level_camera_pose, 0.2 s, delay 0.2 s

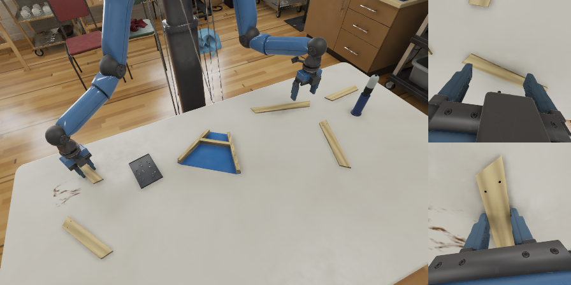R -585 820 561, 0 100 0, 63 0 78, 38. L 367 712 873, 0 100 0, -92 0 -39, 94. Base. Camera 832, -4 76 64, 100 6 0
R354705390500600500563500578038 L592678468500600500408500461094 B500500500

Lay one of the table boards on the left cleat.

R354700390500600500564500577000
